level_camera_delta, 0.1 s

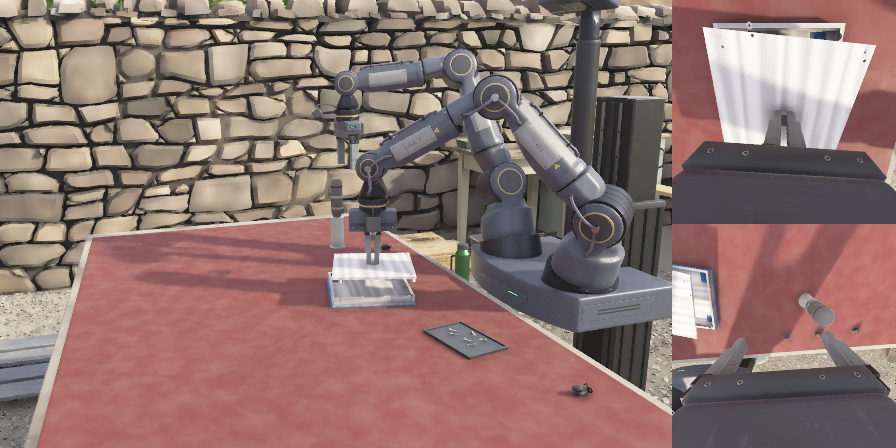R 29 259 1814, 0 100 0, -29 0 96, 110. L 81 440 1456, 0 100 -1, 100 0 -3, 7. Base. Camera 531, 0 24 97, 100 2 0

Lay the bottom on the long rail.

R500500500500500500500 L496518523500491501493 B500500500
